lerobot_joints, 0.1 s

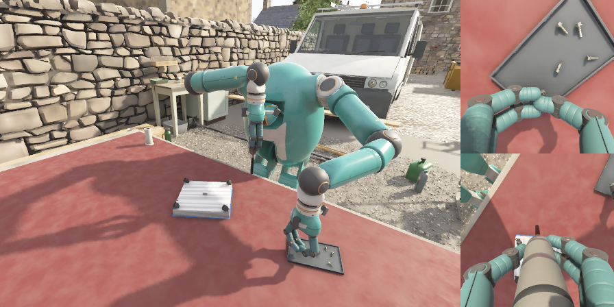R joints 108 21 -62 90 90 -101 49, 404 99 996, 2 1 -100, 73 68 2, 24, tips 0 -21 145, 12 21 147, -12 20 147. L joints 62 61 -45 79 -108 86 93, 540 359 780, 0 0 -100, 41 91 0, 0, tips 0 4 128, 12 -4 129, -12 -2 129. Torso joints 447. Base. Camera 1048 486 1312, -72 -55 -43, -61 79 2
{"right_j1.pos": 107.7, "right_j2.pos": 20.6, "right_j3.pos": -62.2, "right_j4.pos": 89.9, "right_j5.pos": 90.1, "right_j6.pos": -101.0, "right_j7.pos": 48.7, "right_grip.pos": 19, "right_thumb_x.pos": 0.0, "right_thumb_y.pos": -21.0, "right_thumb_z.pos": 145.1, "right_index_x.pos": 11.5, "right_index_y.pos": 20.6, "right_index_z.pos": 146.5, "right_middle_x.pos": -11.5, "right_middle_y.pos": 20.3, "right_middle_z.pos": 146.5, "left_j1.pos": 61.6, "left_j2.pos": 60.6, "left_j3.pos": -45.3, "left_j4.pos": 78.9, "left_j5.pos": -107.7, "left_j6.pos": 85.6, "left_j7.pos": 92.6, "left_grip.pos": 0, "left_thumb_x.pos": 0.0, "left_thumb_y.pos": 4.3, "left_thumb_z.pos": 128.0, "left_index_x.pos": 11.5, "left_index_y.pos": -4.0, "left_index_z.pos": 129.4, "left_middle_x.pos": -11.5, "left_middle_y.pos": -1.7, "left_middle_z.pos": 128.6, "t1.pos": 446.6, "forward.pos": 0.0, "left.pos": 0.0, "turn_left.pos": 0.0}

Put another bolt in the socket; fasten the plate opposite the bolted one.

{"right_j1.pos": 107.7, "right_j2.pos": 20.6, "right_j3.pos": -62.1, "right_j4.pos": 89.9, "right_j5.pos": 90.2, "right_j6.pos": -101.0, "right_j7.pos": 48.7, "right_grip.pos": 8, "right_thumb_x.pos": 0.0, "right_thumb_y.pos": 0.2, "right_thumb_z.pos": 135.6, "right_index_x.pos": 11.5, "right_index_y.pos": 2.0, "right_index_z.pos": 139.1, "right_middle_x.pos": -11.5, "right_middle_y.pos": 4.8, "right_middle_z.pos": 141.3, "left_j1.pos": 62.0, "left_j2.pos": 61.0, "left_j3.pos": -45.1, "left_j4.pos": 79.3, "left_j5.pos": -107.2, "left_j6.pos": 86.3, "left_j7.pos": 92.8, "left_grip.pos": 0, "left_thumb_x.pos": 0.0, "left_thumb_y.pos": -3.7, "left_thumb_z.pos": 123.0, "left_index_x.pos": 11.5, "left_index_y.pos": 3.5, "left_index_z.pos": 125.0, "left_middle_x.pos": -11.5, "left_middle_y.pos": 3.1, "left_middle_z.pos": 125.4, "t1.pos": 446.7, "forward.pos": 0.0, "left.pos": 0.0, "turn_left.pos": 0.0}
